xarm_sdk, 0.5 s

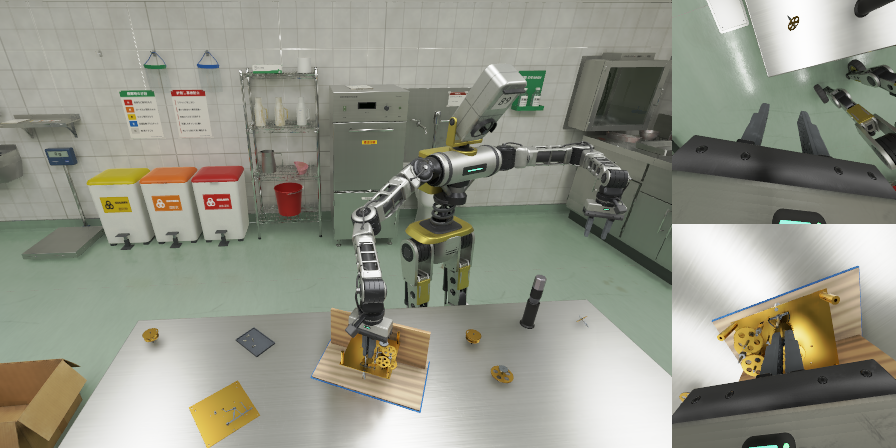R 400 -625 886, 1 -3 -100, -81 -59 1, 5. L 430 300 1048, 0 0 -100, -76 -64 0, 41. Base. Camera 1017 -1034 1650, -80 40 -44, 45 89 0
right.set_servo_cartesian([400.3, -624.6, 885.6, 179.6, -1.7, -53.8])
right.set_gripper_position(40)
left.set_servo_cartesian([430.5, 300.2, 1048.4, -179.9, -0.1, -49.8])
left.set_gripper_position(314)
base.move(0.0, 0.0, 0.0)

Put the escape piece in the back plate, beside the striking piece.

right.set_servo_cartesian([401.5, -625.0, 885.5, 179.3, -0.1, -53.8])
right.set_gripper_position(0)
left.set_servo_cartesian([430.5, 300.1, 1048.5, -179.9, -0.1, -49.8])
base.move(-0.1, 0.0, 0.0)
